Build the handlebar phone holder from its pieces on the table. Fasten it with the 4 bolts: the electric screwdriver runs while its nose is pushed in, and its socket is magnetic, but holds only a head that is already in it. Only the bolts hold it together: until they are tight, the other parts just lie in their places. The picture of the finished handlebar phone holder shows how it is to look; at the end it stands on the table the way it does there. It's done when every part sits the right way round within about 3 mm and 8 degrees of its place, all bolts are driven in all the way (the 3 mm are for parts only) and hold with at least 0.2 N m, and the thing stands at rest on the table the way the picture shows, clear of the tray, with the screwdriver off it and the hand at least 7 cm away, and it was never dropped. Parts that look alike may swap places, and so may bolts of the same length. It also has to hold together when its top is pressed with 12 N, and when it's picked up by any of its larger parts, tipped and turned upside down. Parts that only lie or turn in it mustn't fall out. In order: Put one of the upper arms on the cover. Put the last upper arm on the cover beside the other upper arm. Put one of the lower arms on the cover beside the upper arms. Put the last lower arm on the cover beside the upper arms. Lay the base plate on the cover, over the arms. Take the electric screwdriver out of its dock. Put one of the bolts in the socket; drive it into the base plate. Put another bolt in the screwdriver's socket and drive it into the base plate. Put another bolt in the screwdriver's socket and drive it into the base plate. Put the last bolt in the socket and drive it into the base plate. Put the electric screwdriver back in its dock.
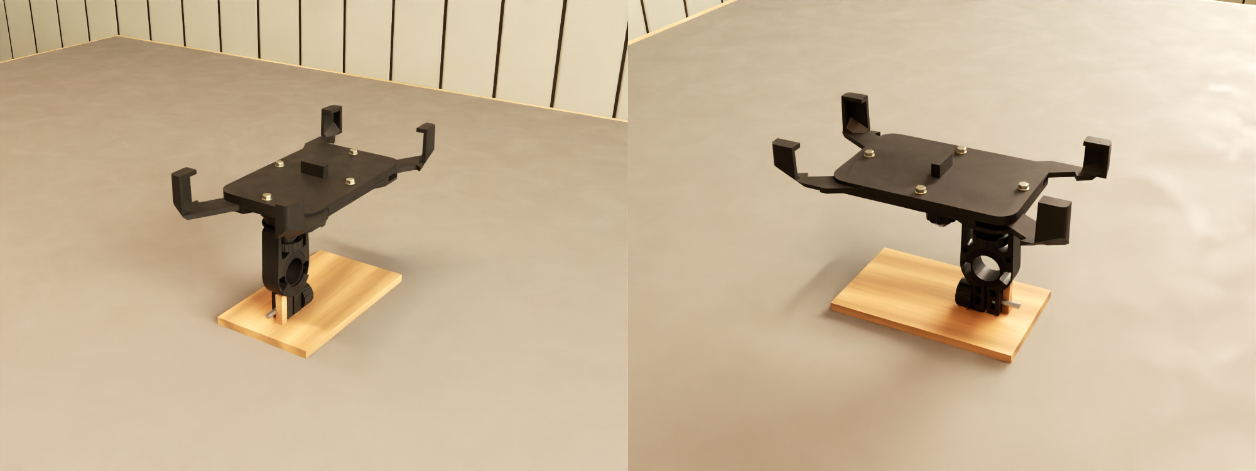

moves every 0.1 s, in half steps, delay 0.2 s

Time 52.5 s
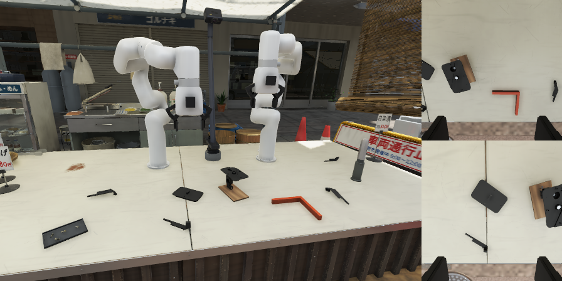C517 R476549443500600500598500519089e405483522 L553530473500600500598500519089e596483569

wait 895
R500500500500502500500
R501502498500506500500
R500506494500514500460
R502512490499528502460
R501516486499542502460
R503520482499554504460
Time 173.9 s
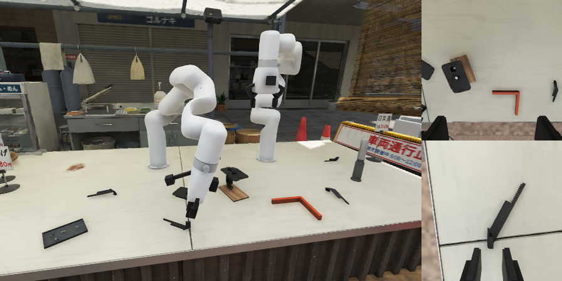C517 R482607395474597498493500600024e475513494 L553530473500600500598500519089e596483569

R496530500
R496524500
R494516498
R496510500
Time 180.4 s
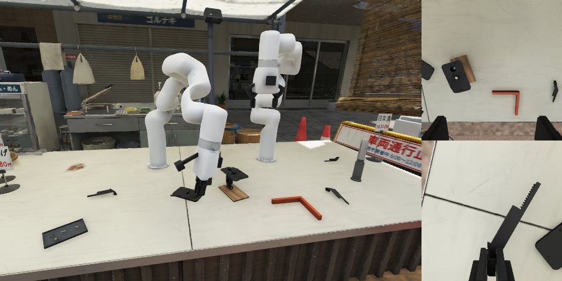C517 R490593416484598492446498584009e461493512 L553530473500600500598500519089e596483569

R541464583501446496500
R541468583501446496500
R541474587501444498500
R539482586499442497500
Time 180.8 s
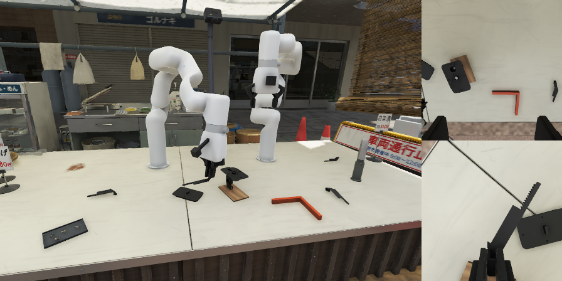C517 R499585433492599488417500556009e443484518 L553530473500600500598500519089e596483569

R543490588497442497500
R543494586496442499500
R545496589494440498500
R542500590494440500500
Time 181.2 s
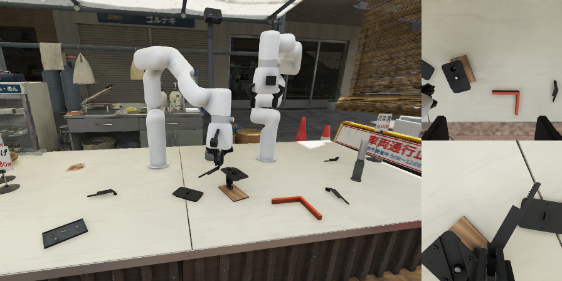C517 R508583452500599483401502516009e427482517 L553530473500600500598500519089e596483569

R542500585492442499500e469502490
R542500583491444501500
R535502570494454500500
R528508560496462500500
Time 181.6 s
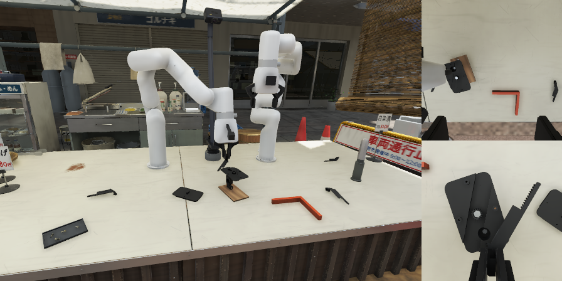C517 R517582470508597479404502474009e421482516 L553530473500600500598500519089e596483569

R519514540496474500500
R512516524496486499500
R505518510498494499500
R501520503
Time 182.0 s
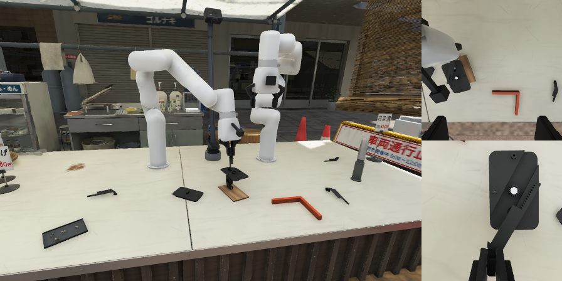C517 R521585479512597477411500454009e422481516 L553530473500600500598500519089e596483569

R502520501
R501516498
R500510500
R501506498
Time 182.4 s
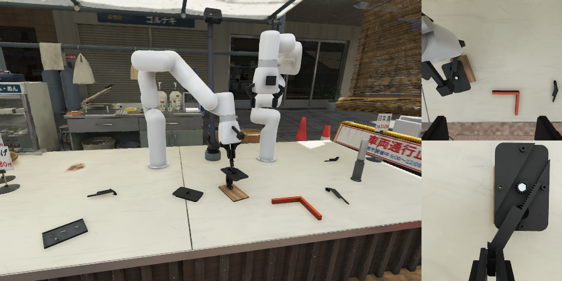C517 R522589480512597477412500453009e425481517 L553530473500600500598500519089e596483569

hold
hold
R500498500
hold
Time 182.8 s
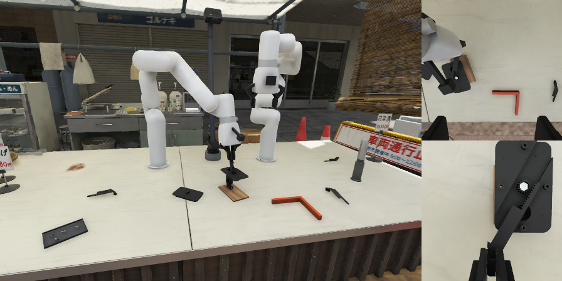C517 R522590480512597477411500454009e425481518 L553530473500600500598500519089e596483569

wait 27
R500502500
hold
R498504499
R498506499
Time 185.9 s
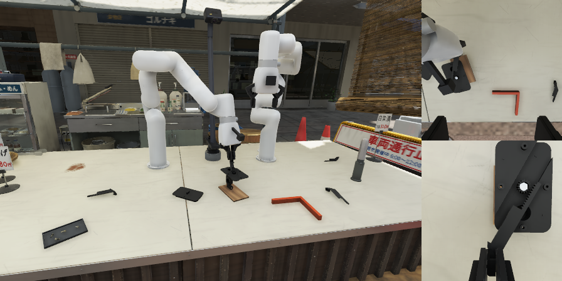C517 R522590480512597477411500454009e425481518 L553530473500600500598500519089e596483569

R498508499
R500506500
R502504501
hold
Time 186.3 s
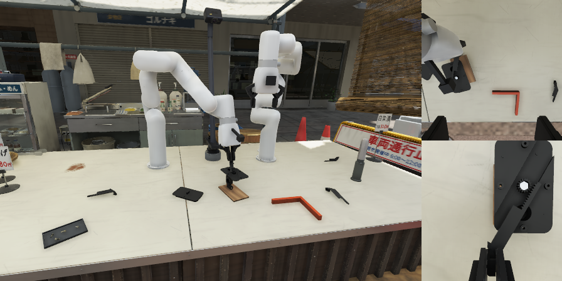C517 R521591480512597477411500454009e426481518 L553530473500600500598500519089e596483569

R504500501
R504500500
R504502500
hold
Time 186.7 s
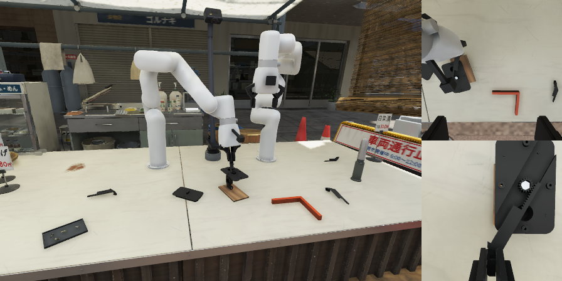C517 R522591480512597477411500454009e427481518 L553530473500600500598500519089e596483569

R502502501502500501500
R500504500
hold
R498502499
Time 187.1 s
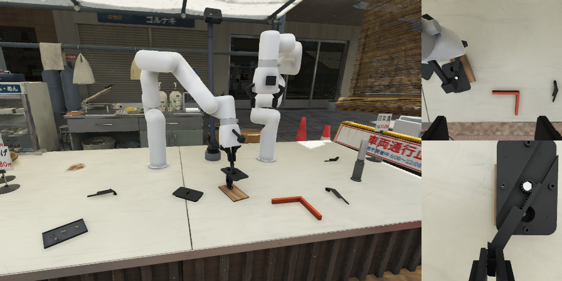C517 R522592480512597478411500454009e428481519 L553530473500600500598500519089e596483569

R497502501502498501500
R496502500
R496502500502498501500
R496502500
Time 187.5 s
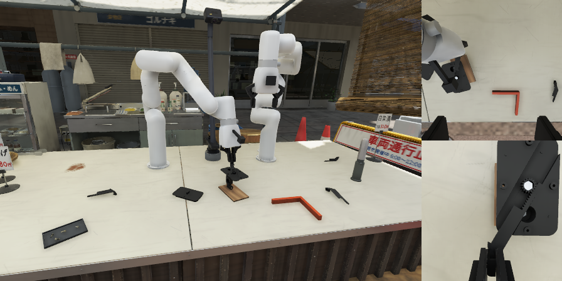C517 R522592480512597478412500453009e428481519 L553530473500600500598500519089e596483569

R496502500502500501500
hold
R498504499503502503500
R500504500
